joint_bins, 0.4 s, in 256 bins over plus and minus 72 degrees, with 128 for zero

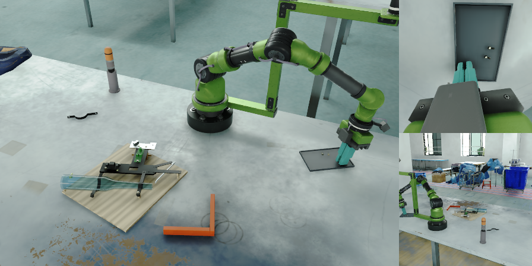R joints -64 55 38 80 -63 79 134, 56 481 17, 12 -13 -98, -72 -70 1, 6. Camera 1054 430 787, -73 -33 -60, -41 91 0

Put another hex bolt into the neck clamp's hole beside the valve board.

139 122 136 134 126 130 105 1
